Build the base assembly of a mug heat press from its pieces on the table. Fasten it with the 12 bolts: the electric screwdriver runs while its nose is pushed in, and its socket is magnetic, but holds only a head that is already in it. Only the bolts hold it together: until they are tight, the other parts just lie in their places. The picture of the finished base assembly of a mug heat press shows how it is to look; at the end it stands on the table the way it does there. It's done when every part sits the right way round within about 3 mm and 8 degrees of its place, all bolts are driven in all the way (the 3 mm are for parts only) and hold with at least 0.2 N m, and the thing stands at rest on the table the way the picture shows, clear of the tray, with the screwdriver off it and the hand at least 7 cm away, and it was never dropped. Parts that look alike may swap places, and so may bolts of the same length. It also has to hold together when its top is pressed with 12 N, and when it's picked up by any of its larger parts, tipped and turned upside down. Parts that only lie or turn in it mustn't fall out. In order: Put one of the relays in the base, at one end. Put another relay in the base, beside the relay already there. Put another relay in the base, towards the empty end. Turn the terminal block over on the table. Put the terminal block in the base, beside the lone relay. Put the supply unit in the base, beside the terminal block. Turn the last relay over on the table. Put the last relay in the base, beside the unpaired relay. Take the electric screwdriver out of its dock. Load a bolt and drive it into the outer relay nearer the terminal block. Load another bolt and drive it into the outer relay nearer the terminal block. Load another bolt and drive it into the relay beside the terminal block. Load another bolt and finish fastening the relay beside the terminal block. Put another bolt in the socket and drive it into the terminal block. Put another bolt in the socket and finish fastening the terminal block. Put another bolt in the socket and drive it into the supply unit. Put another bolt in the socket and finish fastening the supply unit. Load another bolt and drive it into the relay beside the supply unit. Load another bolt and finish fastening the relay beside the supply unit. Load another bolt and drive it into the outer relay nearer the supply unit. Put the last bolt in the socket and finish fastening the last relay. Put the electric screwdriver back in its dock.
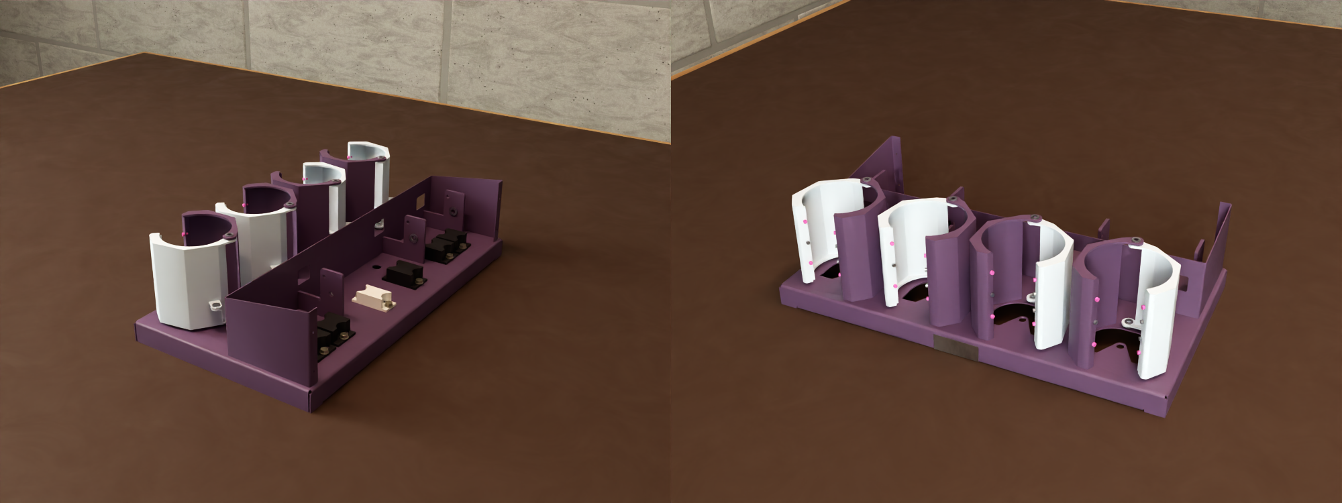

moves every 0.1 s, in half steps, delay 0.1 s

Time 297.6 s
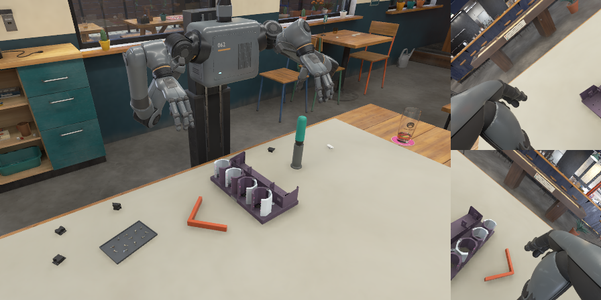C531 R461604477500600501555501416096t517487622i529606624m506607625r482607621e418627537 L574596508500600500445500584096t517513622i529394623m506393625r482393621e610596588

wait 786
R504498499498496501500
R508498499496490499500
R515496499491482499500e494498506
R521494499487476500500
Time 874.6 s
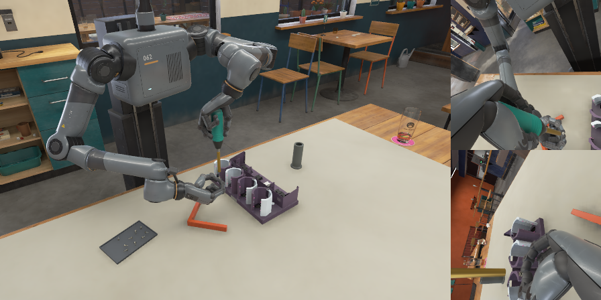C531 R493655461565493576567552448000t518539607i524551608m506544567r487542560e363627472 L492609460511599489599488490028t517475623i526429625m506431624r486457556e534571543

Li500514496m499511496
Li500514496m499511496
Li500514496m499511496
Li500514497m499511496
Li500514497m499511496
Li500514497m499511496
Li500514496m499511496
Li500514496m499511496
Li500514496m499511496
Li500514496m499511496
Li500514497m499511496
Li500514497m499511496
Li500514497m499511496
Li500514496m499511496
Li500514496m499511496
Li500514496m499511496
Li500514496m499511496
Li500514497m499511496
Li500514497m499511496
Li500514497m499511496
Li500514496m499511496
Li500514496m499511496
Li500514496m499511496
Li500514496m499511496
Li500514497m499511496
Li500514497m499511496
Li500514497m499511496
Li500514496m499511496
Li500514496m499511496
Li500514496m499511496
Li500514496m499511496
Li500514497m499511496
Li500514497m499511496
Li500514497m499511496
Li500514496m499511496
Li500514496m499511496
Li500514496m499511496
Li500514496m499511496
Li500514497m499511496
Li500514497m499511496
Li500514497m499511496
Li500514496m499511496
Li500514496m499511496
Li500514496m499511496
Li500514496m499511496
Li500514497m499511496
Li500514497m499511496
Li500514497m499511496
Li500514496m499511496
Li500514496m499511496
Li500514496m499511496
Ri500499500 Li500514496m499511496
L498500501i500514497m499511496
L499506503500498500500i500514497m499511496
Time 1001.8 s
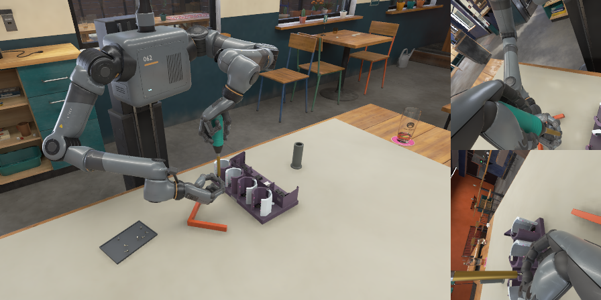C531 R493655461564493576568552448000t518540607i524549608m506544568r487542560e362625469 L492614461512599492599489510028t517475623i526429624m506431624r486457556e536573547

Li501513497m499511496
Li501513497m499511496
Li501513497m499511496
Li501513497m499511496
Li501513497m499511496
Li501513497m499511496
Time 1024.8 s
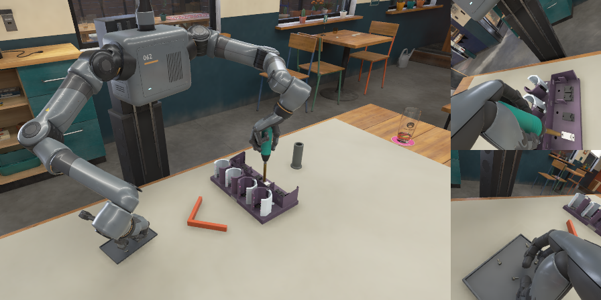C531 R424676412474597505541507591003t517533608i525560609m506543575r487540566e367602441 L533633478509599489597489480028t517475623i526430625m506431624r486457556e540579562

Li501513497m499512496
Li501513497m499512495
Li501513497m499512495
Li501513497m499512495
Li501513497m499512496
Li501513497m499512496
Li501513497m499512496
Li501513497m499512496
Li501513497m499512496
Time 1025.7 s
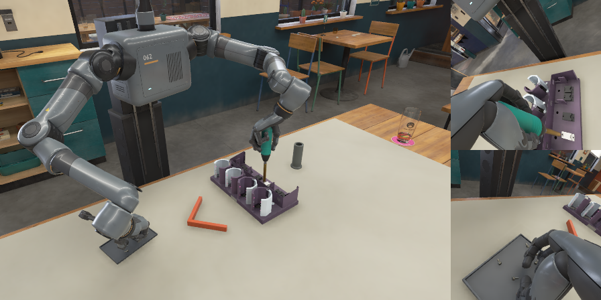C531 R424676412474597505541507591003t517533608i525560609m506543575r487540566e367602441 L533633478509599489597489480028t517475623i526430625m506431624r486457556e540579562

Li501513497m499512496
Li501513497m499512495
Li501513497m499512495
Li501513497m499512496
Li501513497m499512496
Li501513497m499512496
Li501513497m499512496
Li501513497m499512496
Li501513497m499512496
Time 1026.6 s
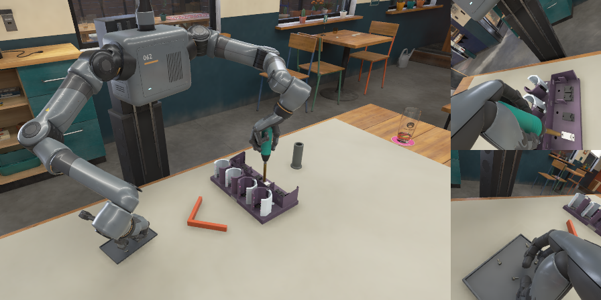C531 R424676412474597505541507591003t517533608i525560609m506543575r487540566e367602441 L533633478509599489597489480028t517475623i526430625m506431624r486457556e540579562

Li501513497m499512495
Li501513497m499512495
Li501513497m499512496
Li501513497m499512496
Li501513497m499512496
Li501513497m499512496
Li501513497m499512496
Li501513497m499512496
Li501513497m499512495
Li501513497m499512495
Li501513497m499512496
Li501513497m499512496
Li501513497m499512496
Li501513497m499512496
Li501513497m499512496
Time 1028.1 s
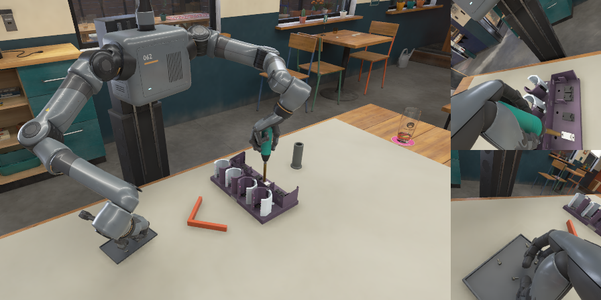C531 R424676412474597505541507591003t517533608i525560609m506543574r487540566e367602441 L533633478509599489597489480028t517475623i526430625m506431624r486457556e540579562

Li501513497m499512496
Li501513497m499512495
Li501513497m499512495
Li501513497m499512496
Li501513497m499512496
Li501513497m499512496
Li501513497m499512496
Li501513497m499512496
Li501513497m499512496
Li501513497m499512495
Li501513497m499512495
Li501513497m499512496
Li501513497m499512496
Li501513497m499512496
Li501513497m499512496
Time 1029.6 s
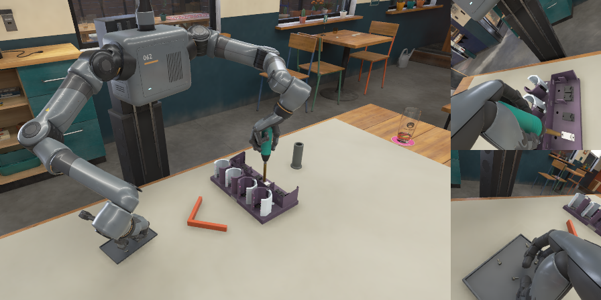C531 R424676412474597505541507591003t517533608i525560609m506543574r487540566e367602441 L533633478509599489597489480028t517475623i526430625m506431624r486457556e540579562

Li501513497m499512496
Li501513497m499512496
R496504501 L501500502i501513497m499512495
R492510503 L499502503i501513497m499512495
R490518501 L499506503i501513497m499512496
R490522501 L499510503i501513497m499512496
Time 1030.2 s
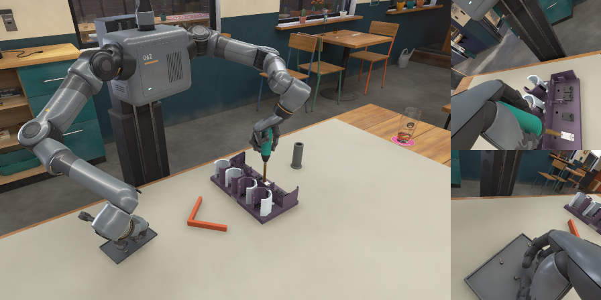C531 R423677412474597505541507591003t517533608i525560609m506543575r487540566e366602441 L533634479509599489597489480028t517475623i526430625m506431624r486457556e540579562

R492520501 L499512503i501513497m499512496
R496514499 L498510501i501513497m499512496
R498508501 L498506501i501513497m499512496
R501506502 Li501513497m499512496
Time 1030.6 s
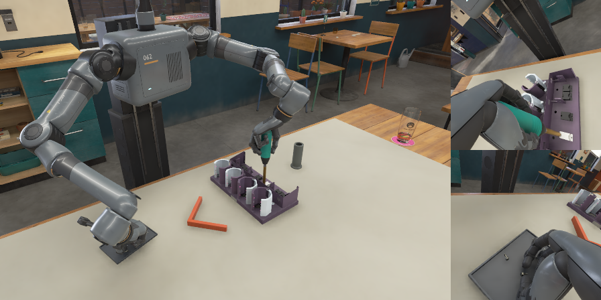C531 R421681412474597505541507591003t517533608i525560609m506543575r487540566e367603442 L533637479509599489597489480028t517475623i526430625m506431624r486457556e540581562

L500500500i501513497m499512495
Rt500502500i500498500 Li501513497m499512495
Rt500505500i500495500 L501498502i501513497m499512496
L501498504i501513497m499512496
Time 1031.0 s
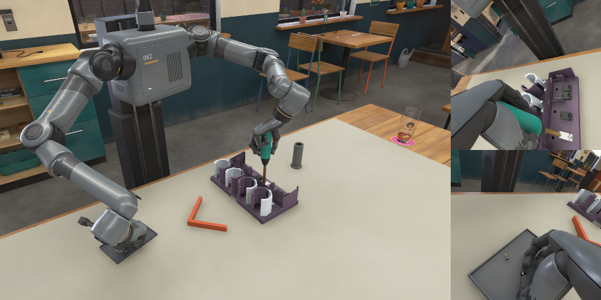C531 R422681412474597505541507591001t518533607i525559609m506543574r487540566e367604442 L533638479509599489597489480028t517475623i526430625m506431624r486457556e540581562

R498504501i499496500 L499498503i501513497m499512496
Rt499502500i499496500 L495498498i501513497m499512496
Rt499502501i499496501 L496498495i501513497m499512496
Rt500502501 L502498495i501513497m499512496
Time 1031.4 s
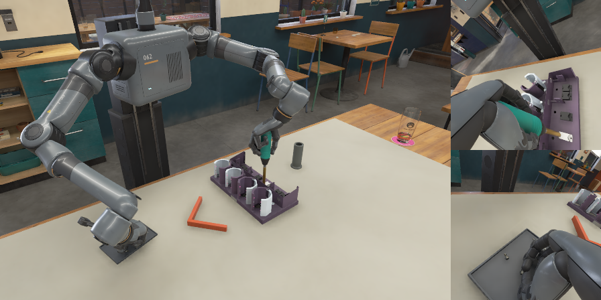C531 R422682412474597504541507591000t518538607i524552608m506543575r487540566e367604442 L533638479509599489597488480028t517475623i526430625m506431624r486457556e540581562

Rt500503501 L503496501i501513497m499512496
Rt500499500i500499499 L500496506i501513497m499512495
Rt500501499i500497498m500500499r500500499 L497498503i501513497m499512495
Rm500500497r500500497 L495498498i501513497m499512495
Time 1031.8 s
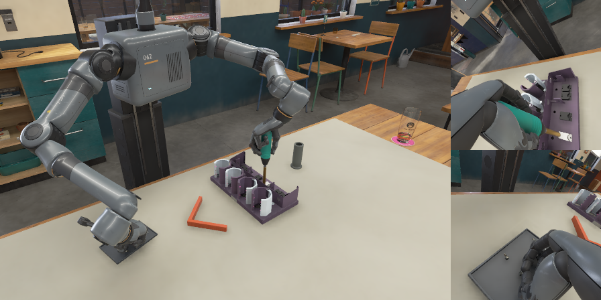C531 R422681412474597504541507591000t518539607i524551609m506543574r487540566e367604442 L533638479509599489597489480028t517475623i526430625m506431624r486457556e540581562

L499498496i501513497m499512496
Rm500500497r500500497 L504498499i501513497m499512496
R500502500m500500497r500500497 Li501513497m499512496
R500500500m500500497 L499498503i501513497m499512496
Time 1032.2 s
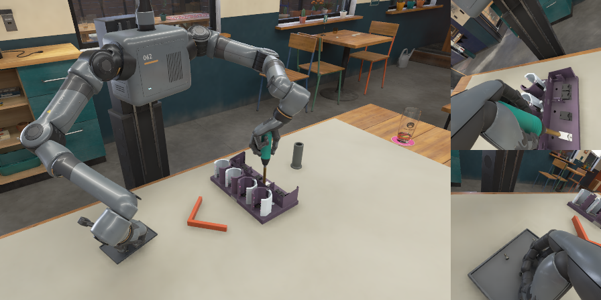C531 R422682412474597505541507591000t517539607i524551608m506544571r487540563e367604442 L533638479509599489597489480028t517475623i526430625m506431624r486457556e539581562

R498496501m500500497r500501498 Li501513497m499512496
R498492501 L498500501i501513497m499512496
R501488502r500501499 L500500500i501513497m499512495
R501486502 L500500500i501513497m499512495
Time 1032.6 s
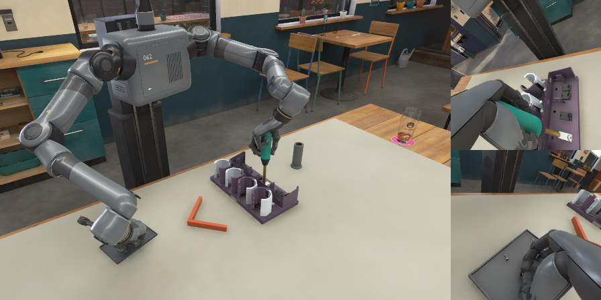C531 R421681412474597505541507591000t517539607i524551609m506544568r487541561e367603442 L533638479509599489597489480028t517475623i526430625m506431624r486457556e540581562

R498486501 Li501513496m499512495
R497486499 Li501513497m499512496
Li501513497m499512496
Li501513497m499512496
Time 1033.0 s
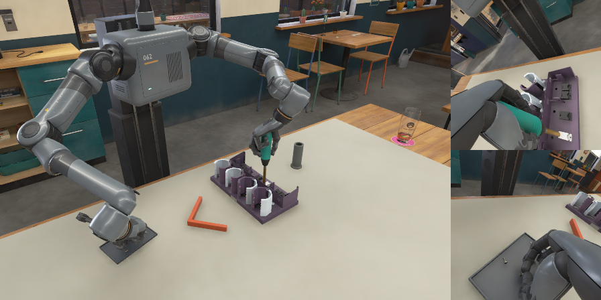C531 R421678412474597504541507591000t517539607i524551609m506544568r487542560e365602442 L533639479509599489597489480028t517475623i526430624m506431624r486457556e539582562

Li501513497m499512496
Li501513497m499512496
Li501513497m499512495
Li501513497m499512495
Li501513497m499512495
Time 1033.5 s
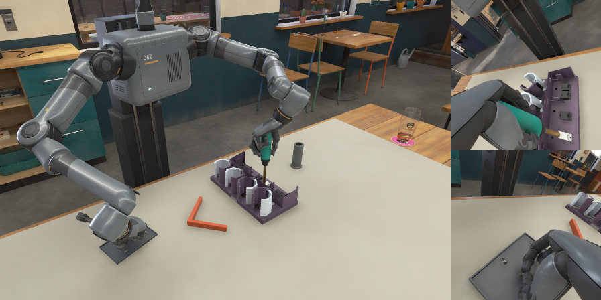C531 R421678412474597505541507591000t517539607i524551609m506544568r487542560e365602441 L533639479509599489597489480028t517475623i526429624m506431624r486457556e539582562

Li501513497m499512496
Li501513497m499512496
Li501513497m499512496
Li501513497m499512496
Li501513497m499512496
Li501513497m499512496
Li501513497m499512495
Li501513497m499512495
Li501513497m499512496
Li501513497m499512496
Li501513497m499512496
Li501513497m499512496
Li501513497m499512496
Li501513497m499512496
Li501513497m499512495
Li501513497m499512495
Li501513497m499512496
Li501513497m499512496
Li501513497m499512496
Li501513497m499512496
Li501513497m499512496
Li501513497m499512496
Li501513497m499512495
Li501513497m499512495
Li501513497m499512496
Li501513497m499512496
R501496502 Li501513497m499512496
R503492503499506503500 L498498501i501513497m499512496
R508486504499514509500 L498502501i501513497m499512496
R513480508498522513500 L498504501i501513497m499512496
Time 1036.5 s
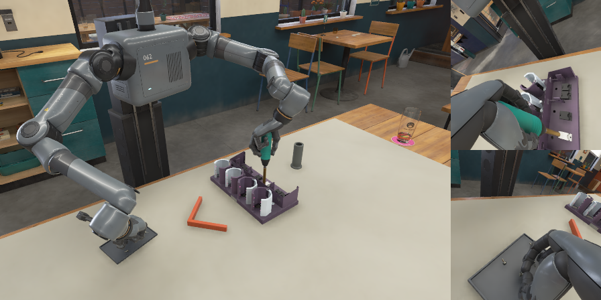C531 R422677413474596505543507590000t517539607i524551609m506544568r487542560e365602442 L533639479509599489597489480028t517475623i526429624m506431624r486457556e539582562

R521476512500528517500 L500506500i501513497m499512496
R529474515501536521500 L500510500i501513497m499512496
R536472517502540525500 L500512500i501513497m499512496
R541474520504542524500 L501512502i501513497m499512496
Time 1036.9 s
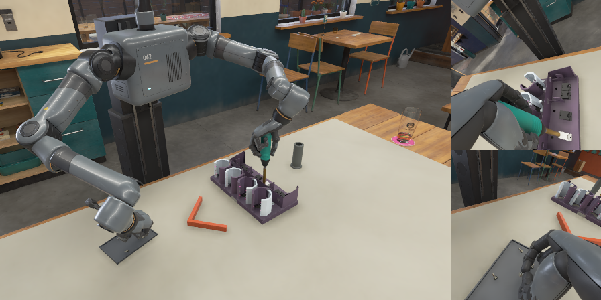C531 R426672415463592511559514579000t517539607i524551609m506544568r487542560e366601441 L533639479510599489597488480028t517475623i526430624m506431624r486457556e539582562

R543478519506542523500 Li501513497m499512496
R541480520509542525500 Li501513497m499512496
R540482518510542524500 L500510500i501513497m499512496
R541484520512542521500 Li501513497m499512496
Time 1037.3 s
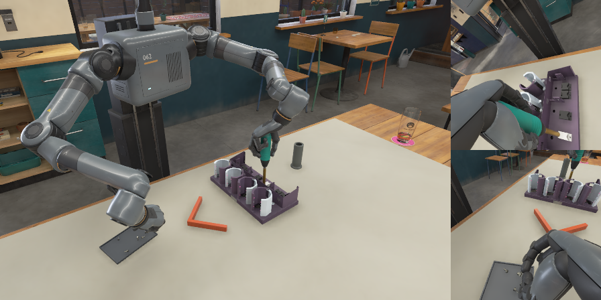C531 R434666420453583528578524558000t517539607i524551609m506544568r487542560e370602440 L533640479510599489597488480028t517475623i526430624m506431624r486457556e539582562

R541484520514542521500 Li501513497m499512496
R539486520515542520500 Li501513497m499512496
R539488520517542517500 Li501513497m499512496
R538488518519544517500 Li501513497m499512496
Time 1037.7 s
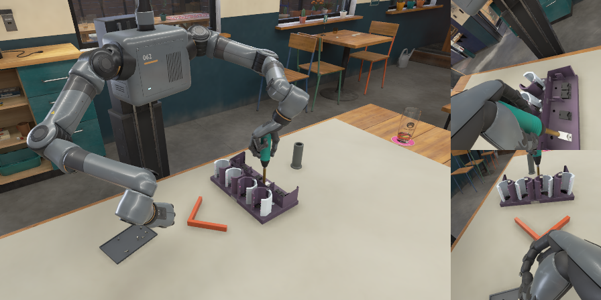C531 R443663425453572552588533535000t517539607i524551609m506544568r487542560e373604439 L533640479510599489597488480028t517475623i526430624m506431624r486457556e539582562

R538490518520544514500e501506502 Li501513497m499512496
R539490520521542512500 L501510502i501513497m499512496
R538490523523542511500t501502500 Li501513497m499512496
R538490523525542510500 Li501513497m499512496
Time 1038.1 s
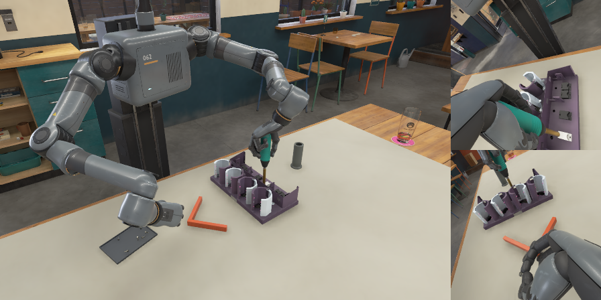C531 R452660430466557575591540511000t517539607i524551609m506544568r487542560e374606440 L533640479510599489597488480028t517475623i526430624m506431624r486457556e539583562

R536492524524542509500 Li501513497m499512496
R536492524523542507500t501502499 Li501513497m499512496
R536494525525542504500 Li501513497m499512496
R536494525526544502500 L500510500i501513497m499512496
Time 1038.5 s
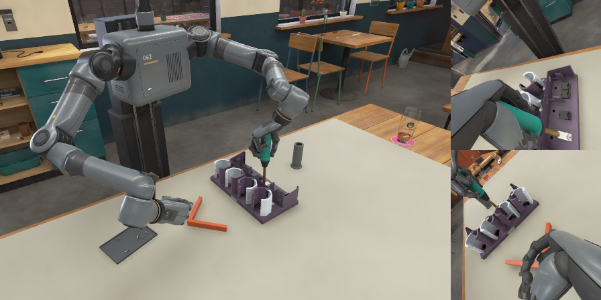C531 R461657436489540591588546490000t517539607i524551609m506544568r487542560e371609444 L533640479510599489597488480028t517475623i526430624m506431624r486457556e539583562

R536494525525544500500 Li501513497m499512496
R536496525525542498500 Li501513497m499512496
R537498527524542496500 Li501513497m499512496
R537498527523542494500 L501510502i501513497m499512496
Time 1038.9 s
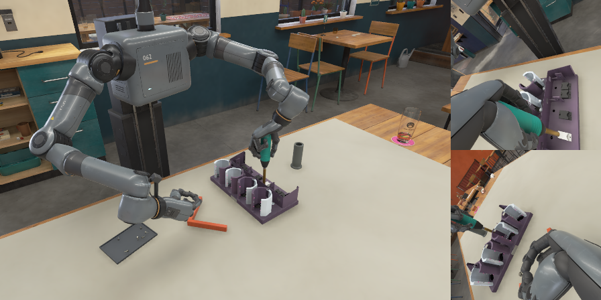C531 R471655443523520595581550470000t517539607i524551609m506544568r487542560e364615453 L533640479510599489597488480028t517475623i526430624m506431624r486457556e539583562

R535500528525542491500 Li501513497m499512496
R536504530524542490500 Li501513497m499512496
R533506527519538489500e480522547 Li501513497m499512496
R526506521516532490500 Li501513497m499512496
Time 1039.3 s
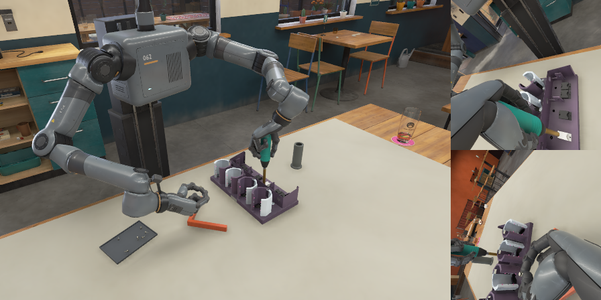C531 R479654448549504587574552456000t517539607i524551609m506544568r487542560e360619461 L533641479510599489597488480028t517475623i526430624m506431624r486457556e539583562

R518508515511524494500 Li501513497m499512496
R512506509507514495500 Li501513497m499512496
R506504504503506497500 L500510500i501513497m499512496
Li501513497m499512496
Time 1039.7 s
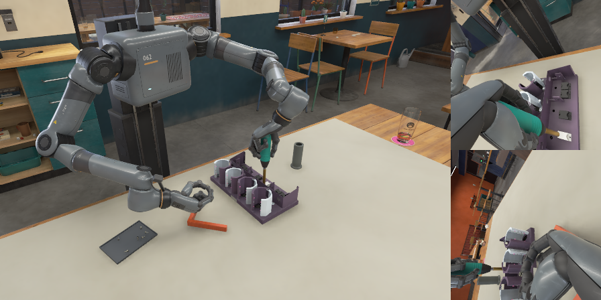C531 R483655451564493577568552448000t517539607i524551609m506544568r487542560e358622468 L533641479510599489597488480028t517475623i526430624m506431624r486457556e539583562

L501510502t498473491i501514497m499510496
R502500499 Li501514497m499510496
Li501513497m499511496
Li501513497m499511496
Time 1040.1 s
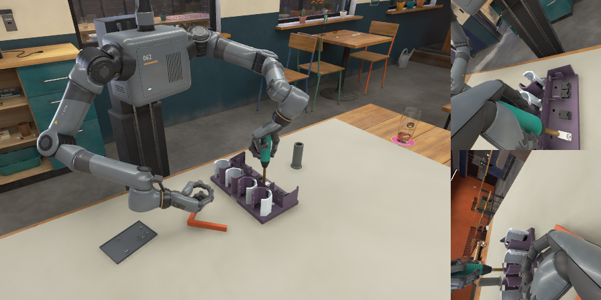C531 R483655451565493576568552448000t517539607i524551609m506544568r487542560e358623469 L533641479510599488597488480028t518475623i526430625m506431624r486457556e539583562

L501508502i501513497m499511496
L501506502i501513497m499511496
L501504502i501513497m499511496
L501500502i501513497m499511496
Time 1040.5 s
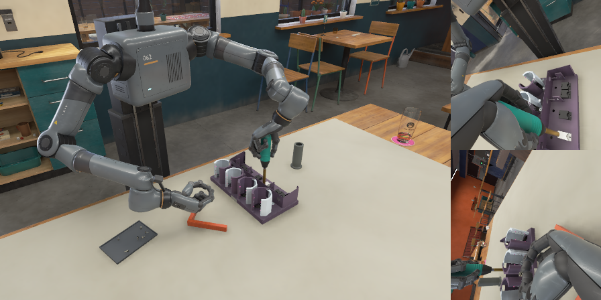C531 R484655451564493576568552448000t517539607i524551609m506544568r487542560e359623469 L533641479510599489597488480028t517475623i526430624m506431624r486457556e539583562

L500492500i501513497m499511496
L500484500i501513497m499511496e503486501
L500476500i501513497m499511496
L498466501i501513497m499512496
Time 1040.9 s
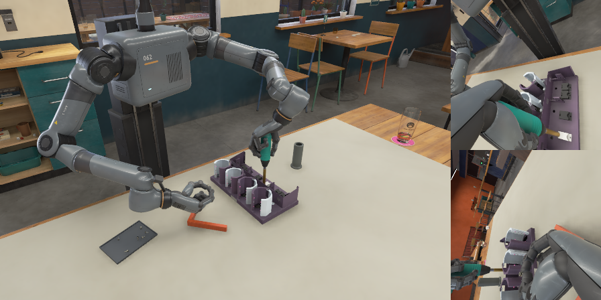C531 R484655451565493576568552448000t517539607i524551609m506544568r487542560e359623469 L533640479509599489597489480028t517475623i526430625m506431624r486457556e539582562

L497472503i501513497m499512496
L498478501i501513497m499512496
L500486500i501513497m499512496
L500492500i501513497m499512496
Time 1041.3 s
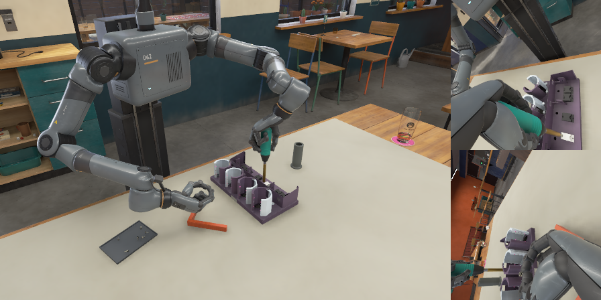C531 R484655451564493576568552448000t517539607i524551609m506544568r487542560e359622469 L533634479509599489597488480028t517475623i526430625m506431624r486457556e540579562

L500496500i501513497m499512496
Li501513497m499512496
Li501513497m499512496
Li501513497m499512496
Lt503473491i501513496m499512495
Li501513496m499512495
Li501513497m499512496
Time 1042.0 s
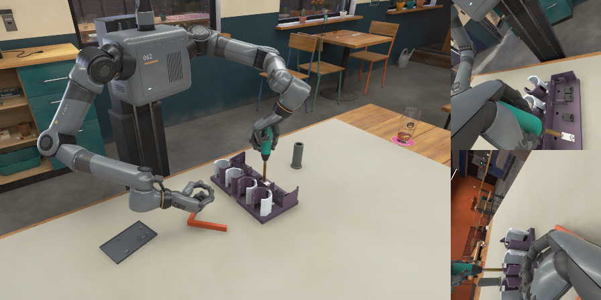C531 R484655451564493576568552448000t517539607i524551609m506544568r487542560e359622469 L533633479509599489597489480028t517475623i526430624m506431624r486457556e540579562

Li501513497m499512496
Li501513497m499512496
Li501513497m499512496
Li501513497m499512496
Li501513497m499512496
Li501513497m499512496
Li501513497m499512496
Li501513497m499512495
Li501513497m499512495
Li501513497m499512496
Li501513497m499512496
Li501513497m499512496
Li501513497m499512496
Li501513497m499512496
Li501513497m499512496
Li501513497m499512496
Li501513497m499512496
Li501513497m499512496
Li501513497m499512496
Li501513497m499512495
Li501513497m499512495
Li501513497m499512496
Li501513497m499512496
Li501513497m499512496
Li501513497m499512496
Li501513497m499512496
Li501513497m499512496
Li501513497m499512496
Li501513497m499512496
Li501513497m499512496
Li501513497m499512496
Li501513497m499512496
Li501513497m499512495
Li501513497m499512495
Li501513497m499512496
Li501513497m499512496
Li501513497m499512496
Li501513497m499512496
Li501513497m499512496
Li501513497m499512496
Li501513497m499512496
Li501513497m499512496
Li501513497m499512496
Li501513497m499512496
Li501513497m499512496
Li501513497m499512496
Li501513497m499512495
Li501513497m499512495
Li501513497m499512496
Li501513497m499512496
Li501513497m499512496
Li501513497m499512496
Li501513497m499512496
Li501513497m499512496
Li501513497m499512496
Li501513497m499512496
Li501513497m499512496
Li501513497m499512496
Li501513497m499512496
Li501513497m499512496
Li501513497m499512495
Li501513497m499512495
Li501513497m499512496
Li501513497m499512496
Li501513497m499512496
Li501513497m499512496
Li501513497m499512496
L498488501500498500500i501513497m499512496
L496476499i501513497m499512496
L490458497500496500500i501513497m499512496
L483442493500494500500i501513497m499512496
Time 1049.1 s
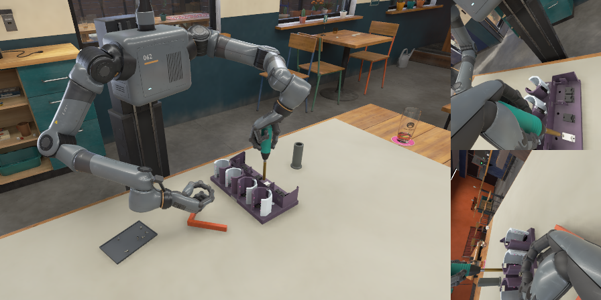C531 R484655451564493576568552448000t517539607i524551609m506544568r487542560e359622469 L533630479509599489598489481028t517475623i526429624m506431624r486457556e540578563

Ri500498499 L473428488500492500500i501513497m499512496
L461418484500490500500i501513497m499512495e503466490
L448418478500490500500i501513497m499512495
L435426472500488500500i501513497m499512496
